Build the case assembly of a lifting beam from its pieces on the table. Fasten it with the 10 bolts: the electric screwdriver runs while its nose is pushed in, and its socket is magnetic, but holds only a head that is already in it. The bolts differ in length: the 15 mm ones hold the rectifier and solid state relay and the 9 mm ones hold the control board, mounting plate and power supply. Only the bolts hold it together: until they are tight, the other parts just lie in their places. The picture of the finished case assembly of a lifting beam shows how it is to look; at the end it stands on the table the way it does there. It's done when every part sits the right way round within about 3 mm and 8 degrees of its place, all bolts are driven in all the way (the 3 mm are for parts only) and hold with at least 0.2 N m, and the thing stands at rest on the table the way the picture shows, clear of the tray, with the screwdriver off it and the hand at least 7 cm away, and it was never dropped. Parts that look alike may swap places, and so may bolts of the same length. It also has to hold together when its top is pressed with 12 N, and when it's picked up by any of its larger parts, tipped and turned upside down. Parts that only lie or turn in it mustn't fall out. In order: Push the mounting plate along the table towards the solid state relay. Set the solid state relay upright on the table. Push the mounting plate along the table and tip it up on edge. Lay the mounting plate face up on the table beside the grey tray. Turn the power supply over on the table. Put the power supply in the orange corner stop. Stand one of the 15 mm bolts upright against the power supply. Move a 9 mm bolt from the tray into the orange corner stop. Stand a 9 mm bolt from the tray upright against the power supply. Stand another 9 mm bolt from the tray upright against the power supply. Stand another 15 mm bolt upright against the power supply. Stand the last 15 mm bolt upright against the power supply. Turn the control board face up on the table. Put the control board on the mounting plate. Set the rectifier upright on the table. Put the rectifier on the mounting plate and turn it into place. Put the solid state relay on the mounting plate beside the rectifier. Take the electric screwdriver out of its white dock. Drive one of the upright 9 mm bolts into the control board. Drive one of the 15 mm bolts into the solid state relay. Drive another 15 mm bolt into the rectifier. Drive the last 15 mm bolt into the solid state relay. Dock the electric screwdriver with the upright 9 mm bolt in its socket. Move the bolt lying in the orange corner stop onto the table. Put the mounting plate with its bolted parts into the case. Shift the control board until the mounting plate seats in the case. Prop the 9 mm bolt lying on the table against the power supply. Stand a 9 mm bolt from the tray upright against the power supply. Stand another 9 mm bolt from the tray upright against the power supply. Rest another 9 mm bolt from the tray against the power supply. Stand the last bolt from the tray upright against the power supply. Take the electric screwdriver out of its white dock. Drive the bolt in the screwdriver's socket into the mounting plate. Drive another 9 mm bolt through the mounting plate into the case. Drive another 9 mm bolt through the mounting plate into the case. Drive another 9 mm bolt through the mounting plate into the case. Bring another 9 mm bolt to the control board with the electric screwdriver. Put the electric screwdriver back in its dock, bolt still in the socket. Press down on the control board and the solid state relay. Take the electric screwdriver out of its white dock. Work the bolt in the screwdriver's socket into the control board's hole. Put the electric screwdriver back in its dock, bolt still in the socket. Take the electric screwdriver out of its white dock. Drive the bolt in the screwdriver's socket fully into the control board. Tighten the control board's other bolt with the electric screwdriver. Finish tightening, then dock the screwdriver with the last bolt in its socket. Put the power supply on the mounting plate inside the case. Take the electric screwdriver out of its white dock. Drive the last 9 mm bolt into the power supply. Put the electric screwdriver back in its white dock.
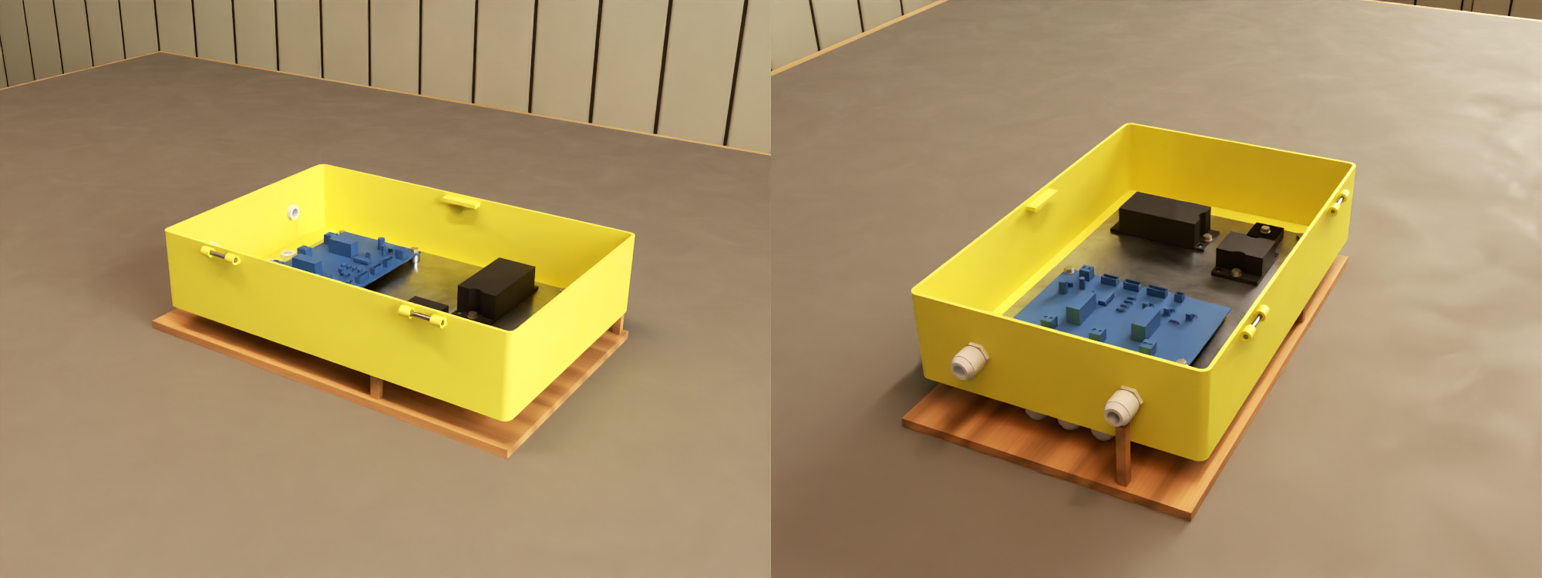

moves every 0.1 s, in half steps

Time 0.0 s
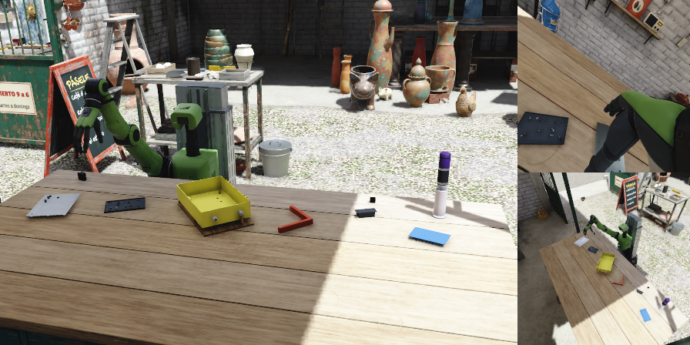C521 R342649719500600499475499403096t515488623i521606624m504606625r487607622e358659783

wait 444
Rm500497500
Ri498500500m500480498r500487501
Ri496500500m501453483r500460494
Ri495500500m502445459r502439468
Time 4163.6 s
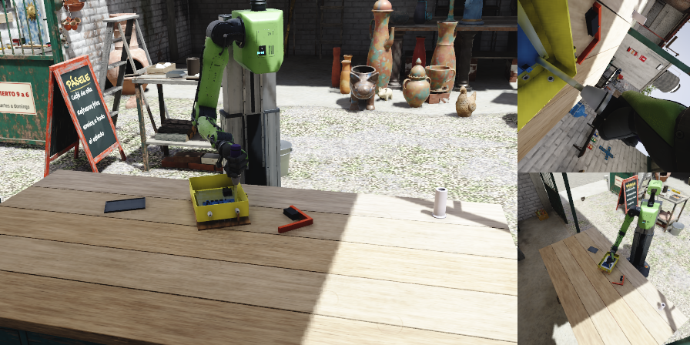C521 R471656660468505406594510468000t537565601i519534573m505533571r491530566e440642781

hold
hold
R497506504500498496500
R494510505499498494500
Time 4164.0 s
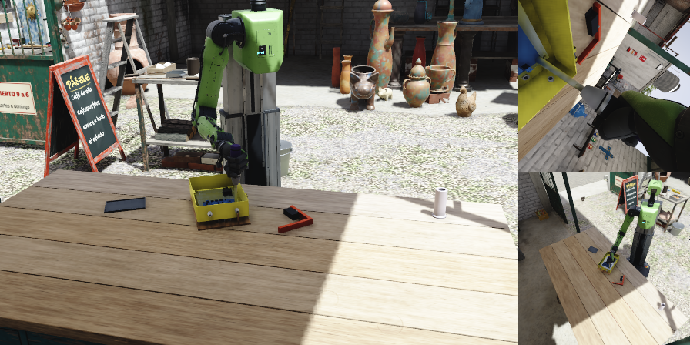C521 R471656660468505405594510468000t537565602i519534573m506533571r491530566e440642781

R492512506498498492500
R492512506498498492500
R490514507498498492500m500511484r499514488
R490514507498498490500
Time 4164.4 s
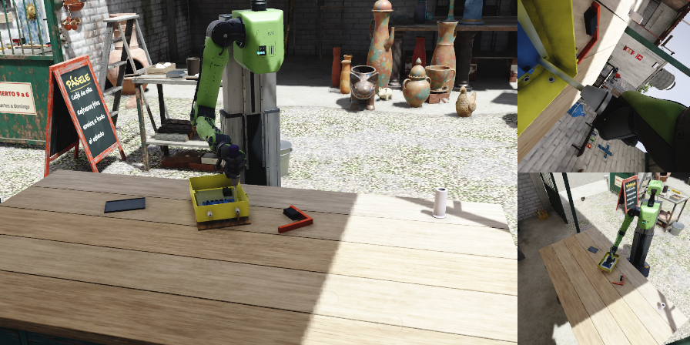C521 R470657660469505405595506469000t537565602i519534573m506534572r491530566e438642782

R488514508498498490500
R489514510496496491500
R487516510495496489500t497506497
R486518513495496489500
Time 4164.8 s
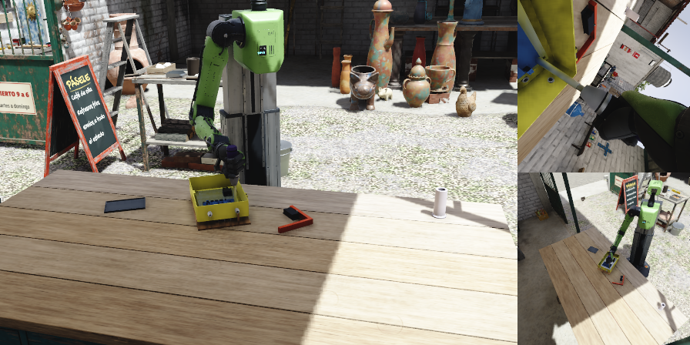C521 R468657660469506405595502469000t537565602i519534573m505534572r491530566e437641782

R486520513495494489500
R484522514492494488500
R483522515492494488500
R483522515494494487500
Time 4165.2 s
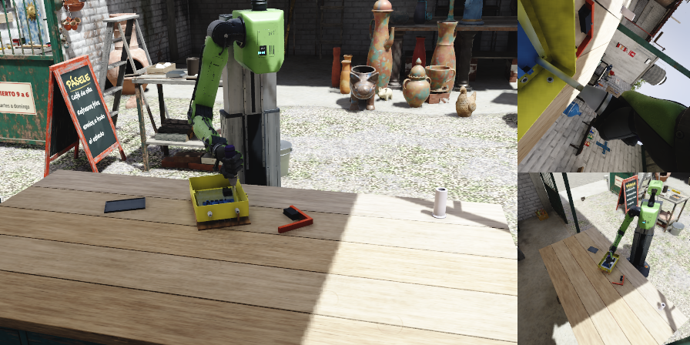C521 R467657660471506405596498470000t536565602i519534573m505534572r491531567e436641782

R482522517494494487500r499513487
R480524518491492486500
R476524520490492485500
R473526522490490483500t498507496r500512486
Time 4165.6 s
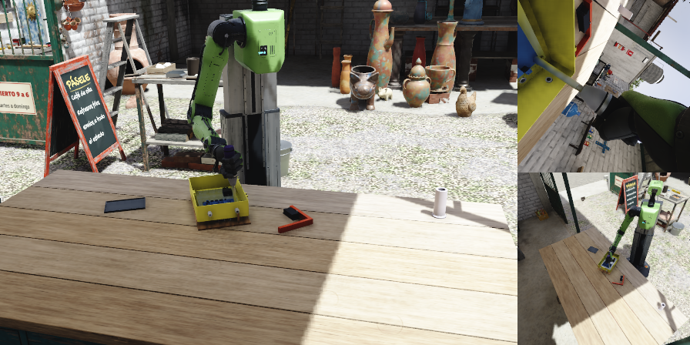C521 R467657660471506404596495471000t536565602i519534573m505534572r491531567e435640782

hold
R477530522
Rt497508495m501511483
Rr499512485
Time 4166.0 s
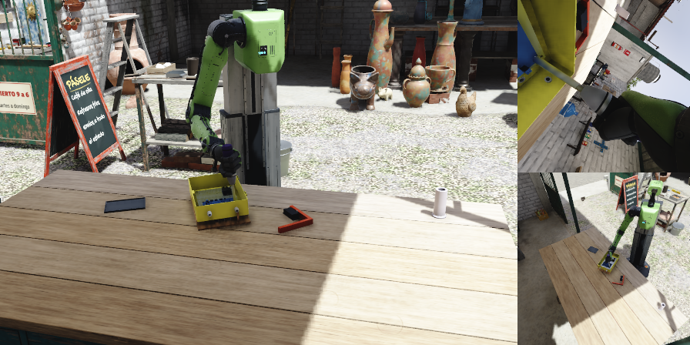C521 R466656660473505404596493472000t536565602i519534573m505534572r491531567e433640782

hold
R481534520
Ri504510481r500512484
R479534521t498508495
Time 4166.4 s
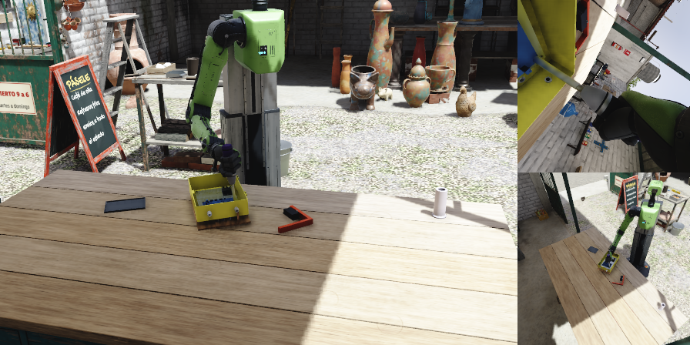C521 R466656661472505404596493472000t536565602i519534573m505534572r491531567e433640782

R477534522
hold
hold
Rm500511482r499511484
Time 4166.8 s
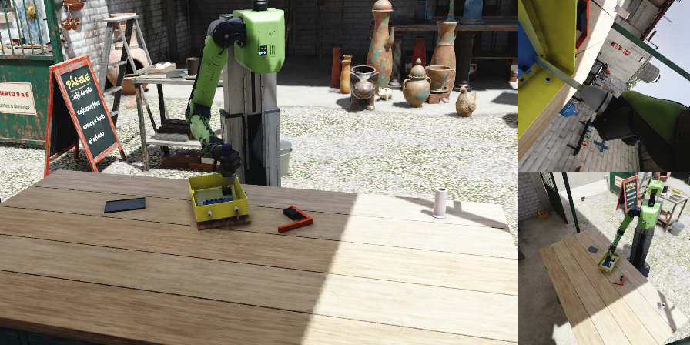C521 R466655661473505404596493472000t537565602i520534573m506534572r491531567e433640782

Rr499511483
Rt498509495
hold
hold
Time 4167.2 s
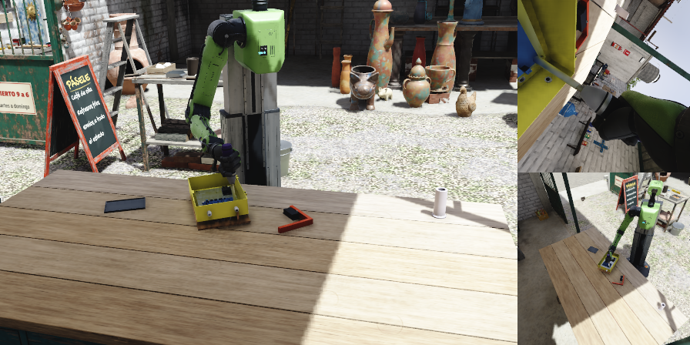C521 R466655661473505404596493472000t537565603i520534573m505534572r491531566e433640782

Rt497509494
hold
Rm501511482
Rt497509494
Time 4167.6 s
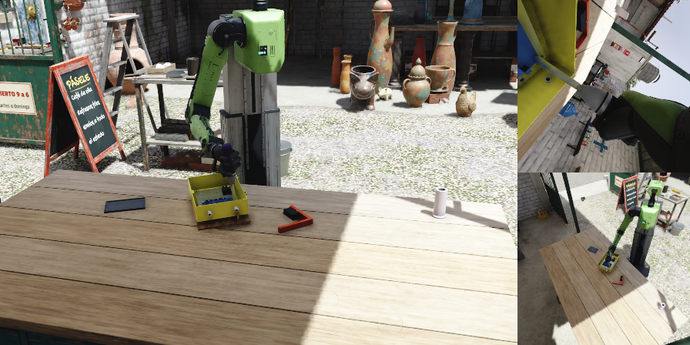C521 R466655661473505404596493473000t537565602i520534573m505534572r491531566e433640782

hold
Rr500511483
hold
Ri503511481
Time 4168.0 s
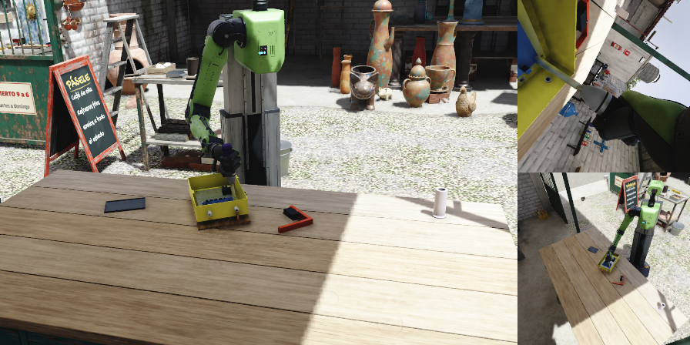C521 R466655661473505404596493473000t537565602i520534573m506534572r491531566e433640782

hold
hold
Rr499511482
hold
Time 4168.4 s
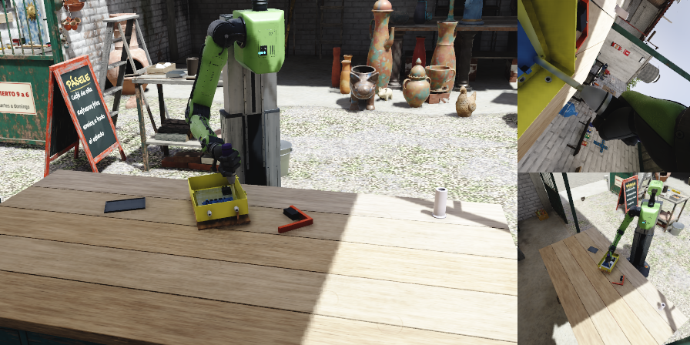C521 R466655661473505404596493473000t537565602i520534573m506534572r491531566e433640783

hold
hold
hold
hold
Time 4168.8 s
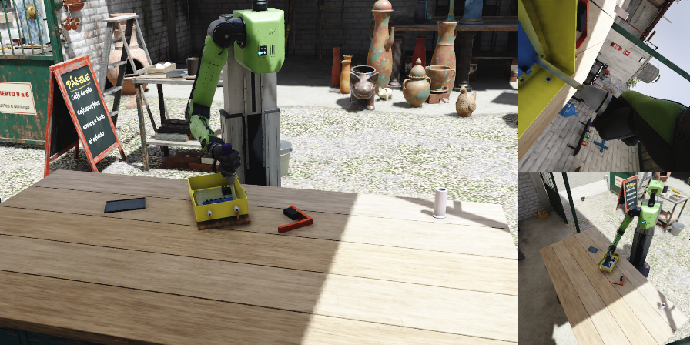C521 R466655661473505404596493473000t537565602i520534573m506534572r491530566e432640783

Rt497509495
hold
hold
Rr500512482
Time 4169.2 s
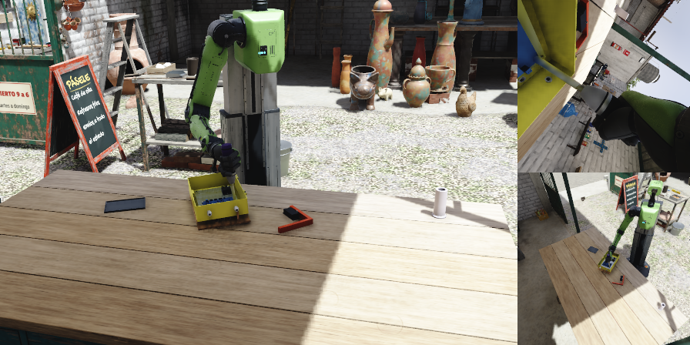C521 R466655661473505404596493473000t537565602i520534573m506533572r491530566e432640783

hold
hold
Rm500511483
hold
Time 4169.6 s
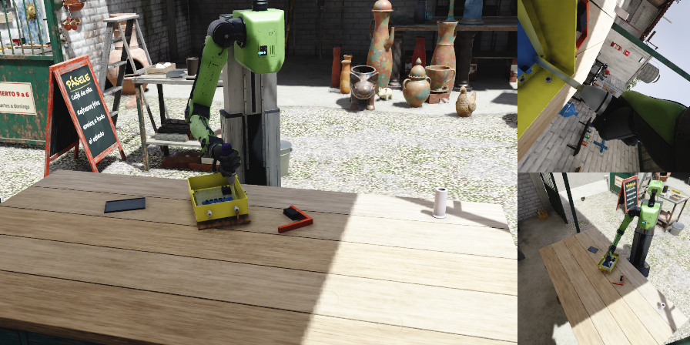C521 R466655661473505404596493473000t537565602i520534573m506533572r491530566e432640783

hold
hold
R479536517
R476536516i502511482
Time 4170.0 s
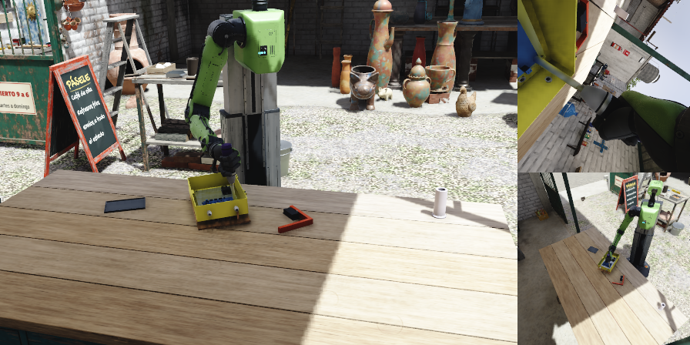C521 R466655661473505404596493473000t537565602i520534573m505533572r491530566e432640783

R475538518
R475538518493494490500
R474538519
R472538520m501511483
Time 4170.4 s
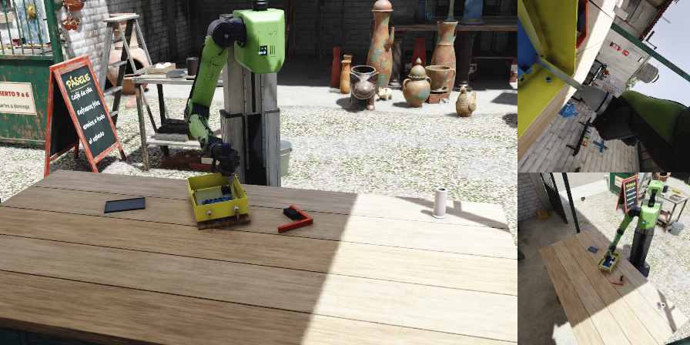C521 R465655661474505404596492473000t537565602i519534573m505534572r491530566e431639783

Rt497509494
R474540519494494492500
Ri503511482
hold
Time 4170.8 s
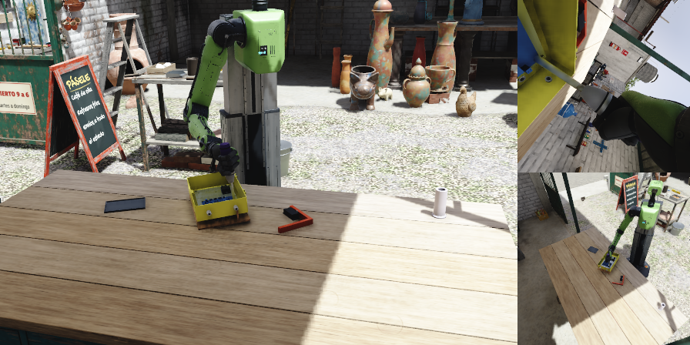C521 R465655661474505404596491473000t537565602i519534573m506534572r491530566e431639783

hold
hold
hold
hold
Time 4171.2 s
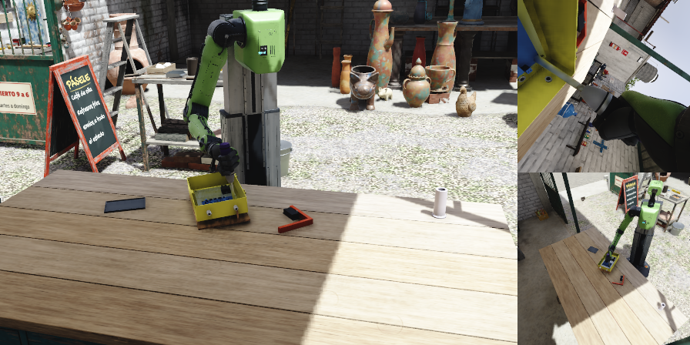C521 R465655662474505404596491473000t537565602i519534573m506534572r491530566e431639783

hold
Rm500511483
R477542517r499511482
hold
